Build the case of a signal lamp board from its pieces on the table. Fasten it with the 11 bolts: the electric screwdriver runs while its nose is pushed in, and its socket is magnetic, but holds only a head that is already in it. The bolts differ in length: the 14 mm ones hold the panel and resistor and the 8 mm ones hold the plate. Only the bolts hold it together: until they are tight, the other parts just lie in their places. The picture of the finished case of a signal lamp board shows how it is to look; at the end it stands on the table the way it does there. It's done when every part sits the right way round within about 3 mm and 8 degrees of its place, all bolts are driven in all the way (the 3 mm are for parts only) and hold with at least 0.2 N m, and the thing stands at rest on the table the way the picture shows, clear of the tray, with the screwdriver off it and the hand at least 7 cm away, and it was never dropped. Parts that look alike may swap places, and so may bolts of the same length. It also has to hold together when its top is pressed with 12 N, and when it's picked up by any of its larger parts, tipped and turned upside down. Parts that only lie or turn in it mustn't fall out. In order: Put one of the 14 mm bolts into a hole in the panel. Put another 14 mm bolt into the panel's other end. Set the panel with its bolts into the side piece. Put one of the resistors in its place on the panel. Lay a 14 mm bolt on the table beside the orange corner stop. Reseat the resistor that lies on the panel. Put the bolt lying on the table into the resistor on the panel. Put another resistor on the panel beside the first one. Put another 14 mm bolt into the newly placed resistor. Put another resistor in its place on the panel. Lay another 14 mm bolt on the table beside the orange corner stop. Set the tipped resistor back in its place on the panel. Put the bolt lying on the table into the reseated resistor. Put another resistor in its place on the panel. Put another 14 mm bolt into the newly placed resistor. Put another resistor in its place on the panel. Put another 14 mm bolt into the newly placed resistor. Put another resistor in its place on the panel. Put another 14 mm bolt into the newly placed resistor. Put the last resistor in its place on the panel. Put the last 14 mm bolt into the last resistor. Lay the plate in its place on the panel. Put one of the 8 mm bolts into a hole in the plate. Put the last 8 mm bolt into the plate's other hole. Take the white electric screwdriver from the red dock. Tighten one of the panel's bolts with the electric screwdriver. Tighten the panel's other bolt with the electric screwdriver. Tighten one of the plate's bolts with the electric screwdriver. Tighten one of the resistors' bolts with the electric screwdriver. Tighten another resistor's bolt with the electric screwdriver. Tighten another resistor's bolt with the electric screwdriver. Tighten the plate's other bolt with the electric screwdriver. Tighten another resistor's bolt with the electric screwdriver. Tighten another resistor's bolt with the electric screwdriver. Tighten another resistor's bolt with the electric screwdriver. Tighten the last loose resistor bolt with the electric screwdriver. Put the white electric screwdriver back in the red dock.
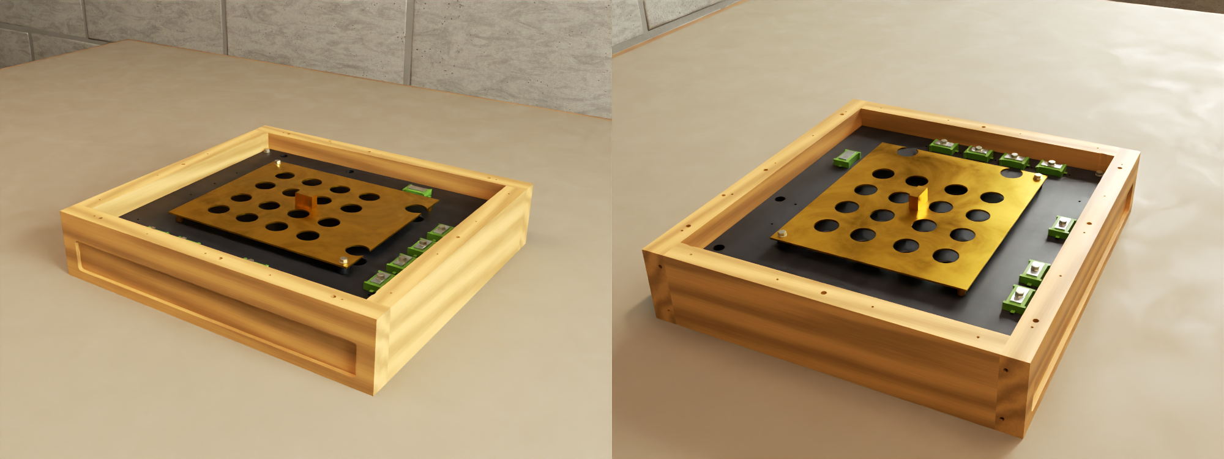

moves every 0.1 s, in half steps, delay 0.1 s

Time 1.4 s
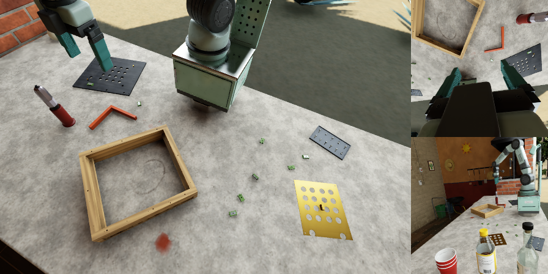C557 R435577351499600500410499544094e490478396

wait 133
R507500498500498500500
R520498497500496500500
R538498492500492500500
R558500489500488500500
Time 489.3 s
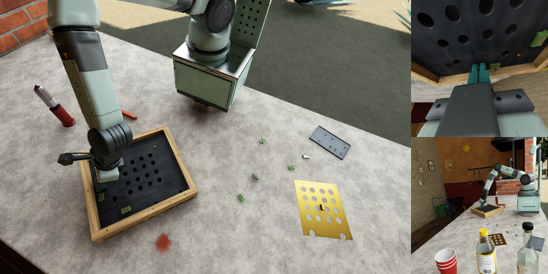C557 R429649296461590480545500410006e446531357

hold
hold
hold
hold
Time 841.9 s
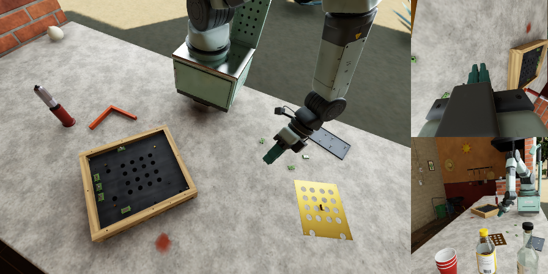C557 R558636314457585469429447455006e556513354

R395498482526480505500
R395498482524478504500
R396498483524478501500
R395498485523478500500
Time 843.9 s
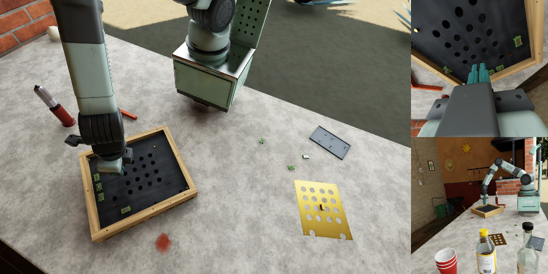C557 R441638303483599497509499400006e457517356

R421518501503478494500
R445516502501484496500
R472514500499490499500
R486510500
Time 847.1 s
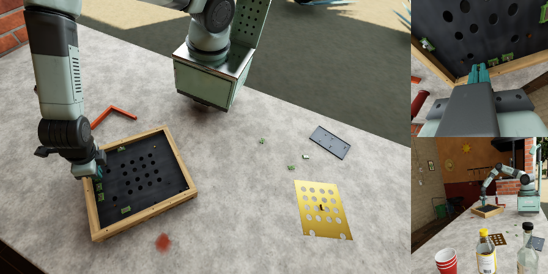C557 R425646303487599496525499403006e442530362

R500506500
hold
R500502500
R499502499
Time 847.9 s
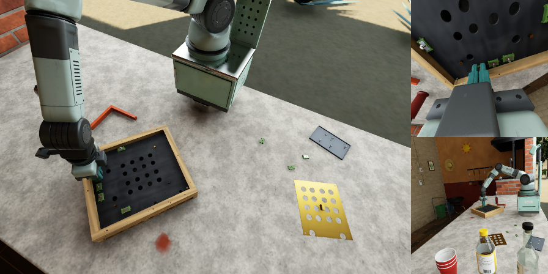C557 R424647303487599496525499403006e442531362

R500500500497500509500
R501500501496500516500
R501502501497500517500
R500502500496500516500
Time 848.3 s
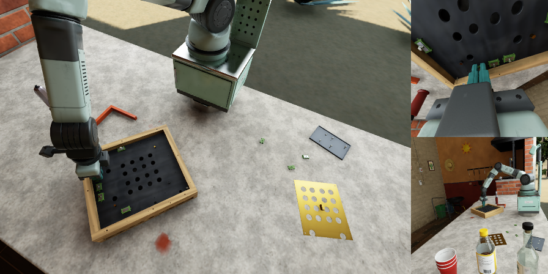C557 R424648303480598494525500403006e445529359

R503502500495500517500
R503500500496500516500
R501500501497500514500
R500502500497500511500
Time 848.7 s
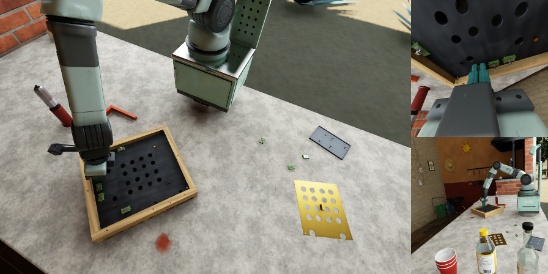C557 R425648303469595491525500403006e453525353

R503502500499500510500
R501502501497500509500
hold
hold
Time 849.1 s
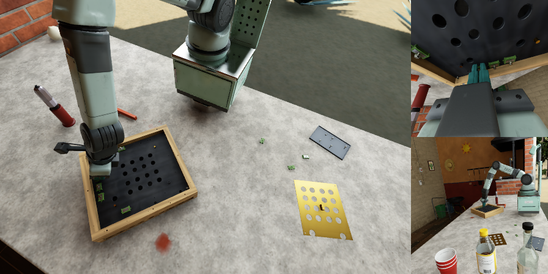C557 R425648303462592490525499403006e460524348

hold
hold
hold
hold
hold
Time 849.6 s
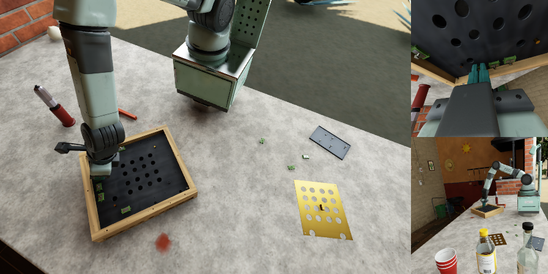C557 R425648303462592490525499403006e460524348

hold
hold
hold
hold
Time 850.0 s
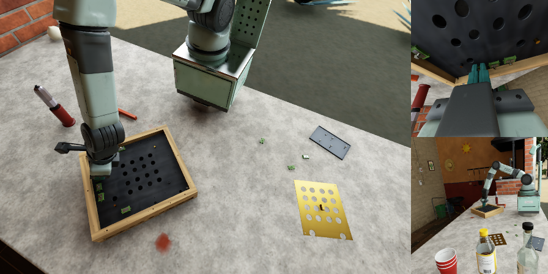C557 R425648303462592490525499403006e460524348

hold
hold
hold
hold
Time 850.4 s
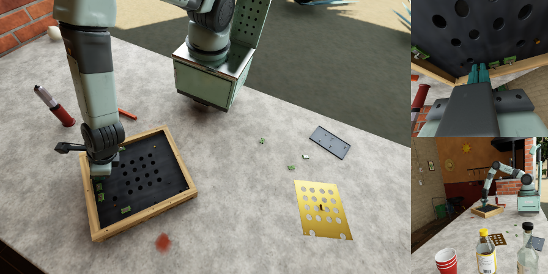C557 R425648303462592490525499403006e460524348

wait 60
R500500500500500500514
R500500500500500500506
hold
hold
hold
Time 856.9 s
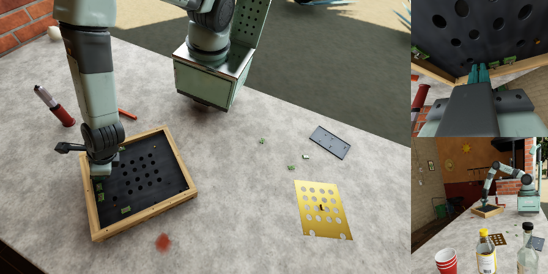C557 R425648303462592490525499403006e460524348

hold
R500498500
R503488500
R509476503
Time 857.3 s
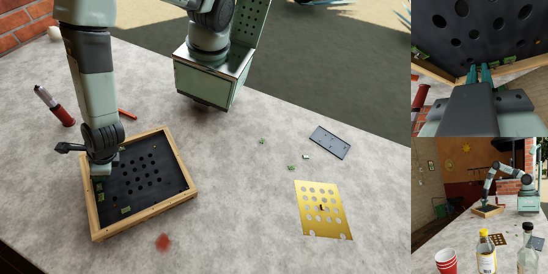C557 R425648303462592490525499403012e460524348

R521462507499500499500
R537456514497502497500
R564462523493506496500
R585476532490508493503
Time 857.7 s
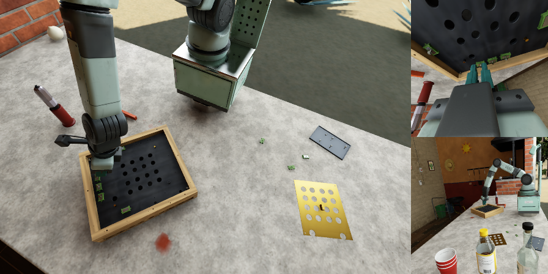C557 R430641305463592489525498403012e464516351

R597484535490508490500e548456508
R598490536490508487506
R602492535488510486500
R605494532488512486503
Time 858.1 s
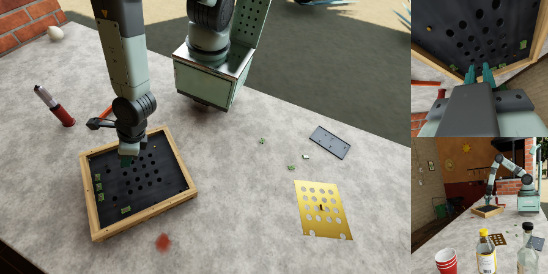C557 R450637312468593483519489402018e474507353

R607496528490512485500
R606496522491514483500
R606498519493514482500
R608500518493514482505
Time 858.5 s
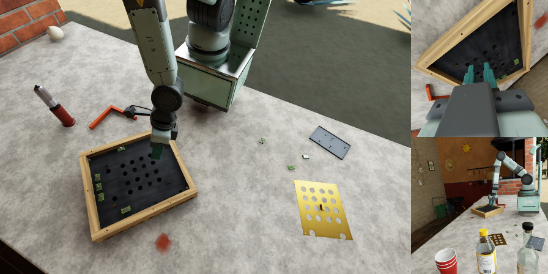C557 R473635318477595478508480402021e476503356

R606502517495514482500
R611502515497514480500
R611504512498514482500
R606506514498514482505
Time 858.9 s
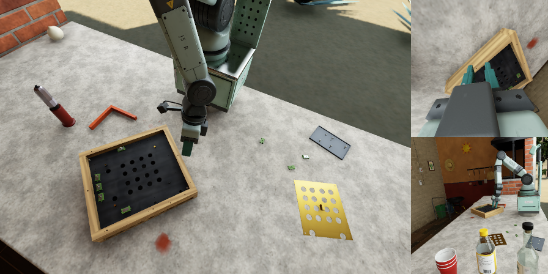C557 R498635322488596476494475403026e478504354

R609508516501512482500
R606508517503512483500
R606508519504514484500
R604510525504514484503
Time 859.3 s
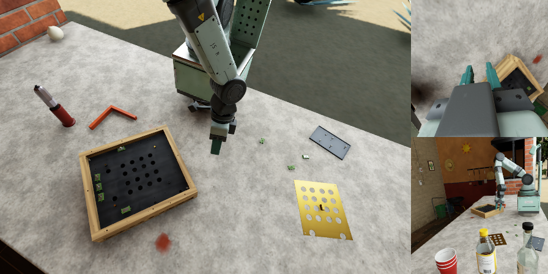C557 R522637325498597477481477405031e483509346

R601512531507514484500
R598516536508514486500
R598520545508514486500
R591526549510514487500
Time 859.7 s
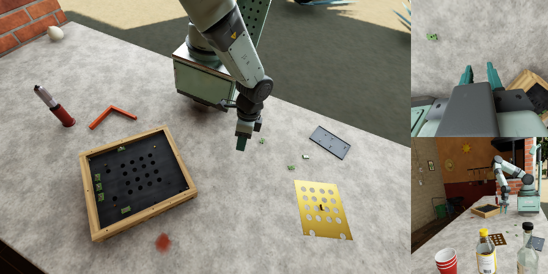C557 R544639332507598482468485406034e491517337

R586532558511514488500
R575538561511512491500
R558546556510510493500
R539548543507508493500
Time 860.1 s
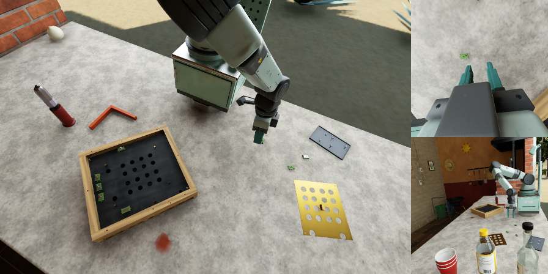C557 R563646344513598488457495410034e502531328

R519538524504506496500
R507526513
R503514506
R501506501
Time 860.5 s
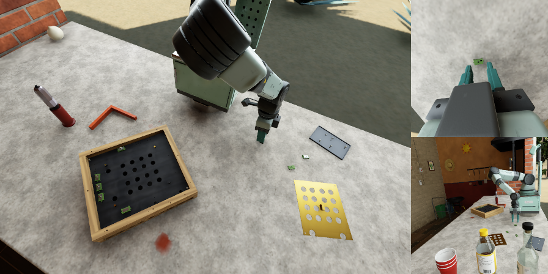C557 R569655351515598491453500412034e507544324

R501502499
hold
R500500500
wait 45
R500502500
R500506500
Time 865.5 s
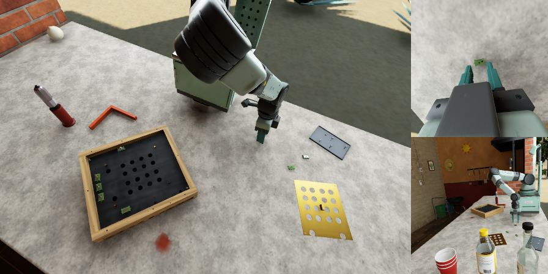C557 R569656351516598491453500412034e507545323

R500510500
R500510500
R499510499
R499508499
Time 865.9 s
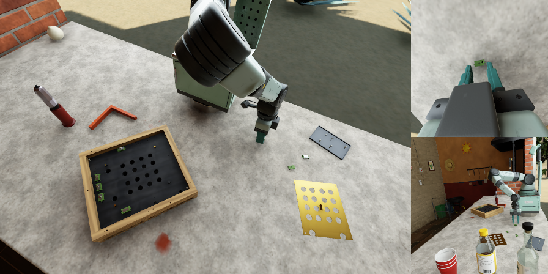C557 R569657351516598492453500412034e507546323

R500508500
R499506501
R499506501
R500506500
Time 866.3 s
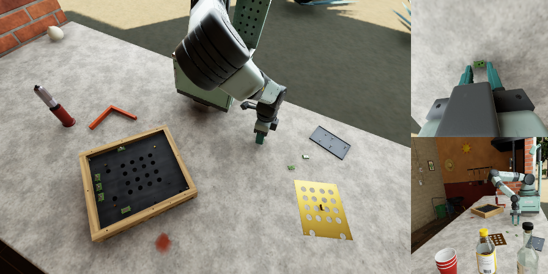C557 R569659351516598491453500412034e507548323

R500506500
R500504500
R500504500500498500500
R500506500
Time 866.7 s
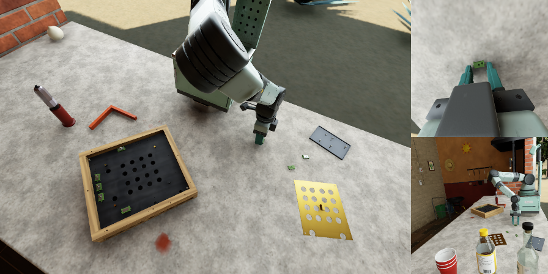C557 R569660351516598492453500412034e507549322

R500506500
R501504499
R500500500
hold
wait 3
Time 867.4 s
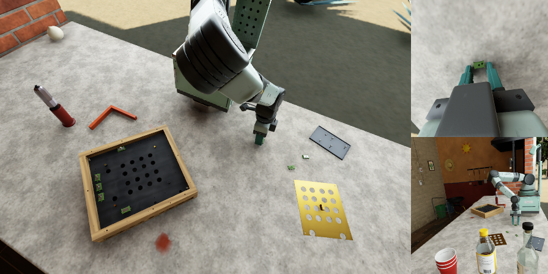C557 R569661351516598492454500411034e507550322

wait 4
R501500499500500500496
hold
hold
R500500500500500500496
hold
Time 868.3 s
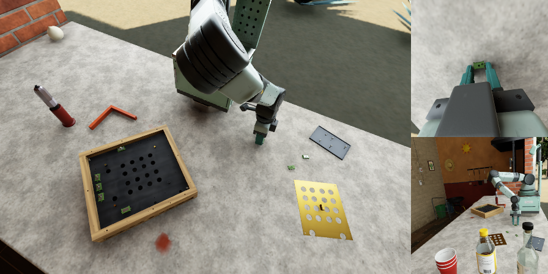C557 R569661351516598492454500411028e507550322

hold
R500500500500500500496
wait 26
R500496500
R500484500
R496468496501502501500
R486448486499504507500
